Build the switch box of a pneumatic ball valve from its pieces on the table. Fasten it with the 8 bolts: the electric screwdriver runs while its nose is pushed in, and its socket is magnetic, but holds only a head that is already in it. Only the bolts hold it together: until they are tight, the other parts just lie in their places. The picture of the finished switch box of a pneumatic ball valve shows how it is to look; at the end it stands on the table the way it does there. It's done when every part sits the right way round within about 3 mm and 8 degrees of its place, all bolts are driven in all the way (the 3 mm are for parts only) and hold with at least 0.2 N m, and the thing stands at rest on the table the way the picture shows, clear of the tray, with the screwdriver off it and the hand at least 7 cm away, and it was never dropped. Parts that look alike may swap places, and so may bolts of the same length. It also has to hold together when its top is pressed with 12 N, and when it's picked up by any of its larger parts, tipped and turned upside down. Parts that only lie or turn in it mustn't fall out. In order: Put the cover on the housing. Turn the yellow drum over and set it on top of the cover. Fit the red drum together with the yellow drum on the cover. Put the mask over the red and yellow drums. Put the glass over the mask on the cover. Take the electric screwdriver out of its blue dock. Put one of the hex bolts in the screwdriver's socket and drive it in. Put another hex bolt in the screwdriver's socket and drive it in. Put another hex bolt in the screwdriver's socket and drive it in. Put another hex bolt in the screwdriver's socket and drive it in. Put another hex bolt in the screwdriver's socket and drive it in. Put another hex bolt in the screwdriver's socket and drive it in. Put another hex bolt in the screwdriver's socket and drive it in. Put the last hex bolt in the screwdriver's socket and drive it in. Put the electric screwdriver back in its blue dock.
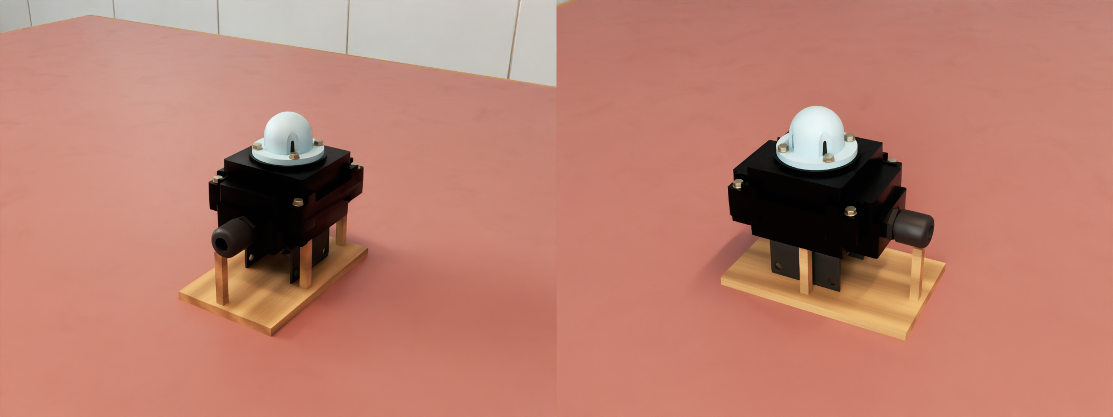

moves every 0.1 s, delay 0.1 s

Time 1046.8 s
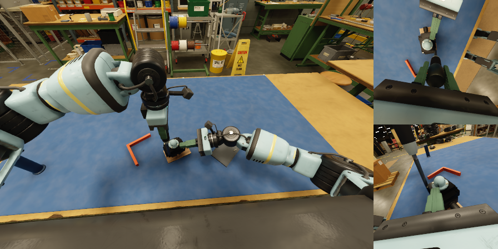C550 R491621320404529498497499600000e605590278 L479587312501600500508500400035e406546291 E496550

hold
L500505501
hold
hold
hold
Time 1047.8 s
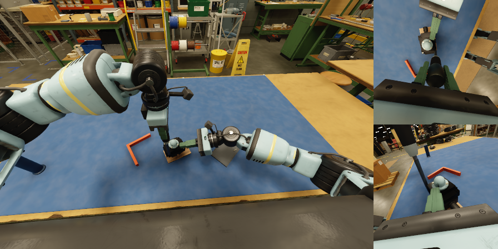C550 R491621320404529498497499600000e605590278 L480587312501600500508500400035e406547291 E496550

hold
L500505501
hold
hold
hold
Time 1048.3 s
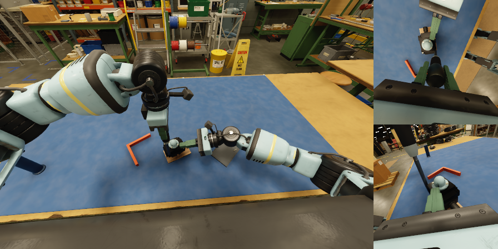C550 R491621320404529498497499600000e605590278 L480588312501600500508500400035e406547291 E496550

hold
L500505501
hold
hold
hold
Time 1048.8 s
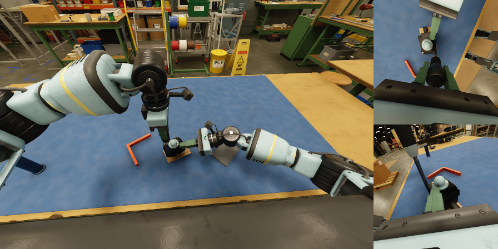C550 R491621320404529498497499600000e605590278 L480588312501600500508500400035e406547291 E496550

L500505501
hold
hold
hold
L500505501
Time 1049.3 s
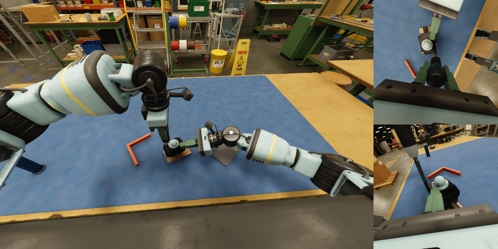C550 R491621320404529498497499600000e605590278 L480588312501600500508500400035e406547291 E496550

hold
hold
hold
L500505501
hold
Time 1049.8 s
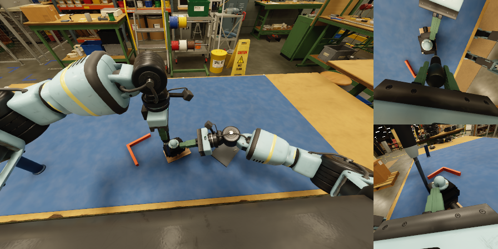C550 R491621320404529498497499600000e605590278 L480588312501600500508500400035e406547291 E496550

hold
L500505501
hold
hold
L500505501
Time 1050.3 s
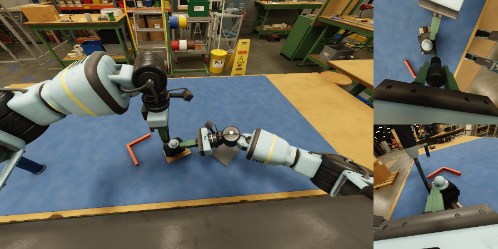C550 R491621320404529498497499600000e605590278 L480588312501600500508500400035e406547291 E496550

hold
hold
L500505501
hold
hold
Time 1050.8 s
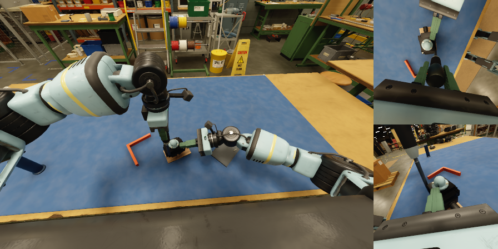C550 R491621320404529498497499600000e606590278 L480588312501600500509500400035e406547291 E496550

hold
hold
hold
Le504527499
hold
hold
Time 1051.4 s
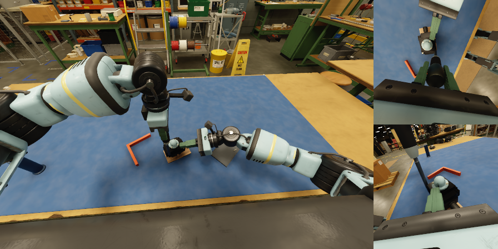C550 R491621320404529498497499600000e605590278 L480588312501600500508500400035e407551292 E496550

L500505501
hold
hold
hold
hold
